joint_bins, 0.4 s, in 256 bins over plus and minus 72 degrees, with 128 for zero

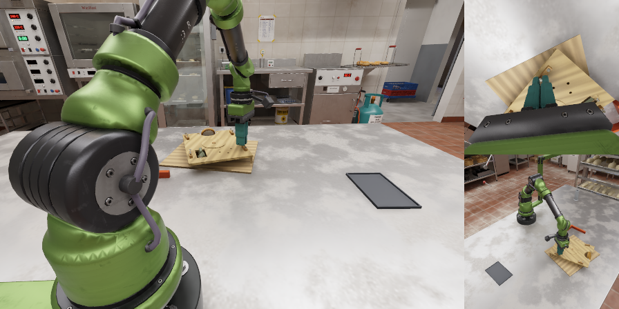R joints 27 42 11 82 -27 66 -95, 470 -170 59, 0 0 -100, -89 47 0, 6. Camera -174 -122 314, 90 -2 -43, -3 -100 -1

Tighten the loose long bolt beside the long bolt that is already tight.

120 128 115 127 138 127 179 17
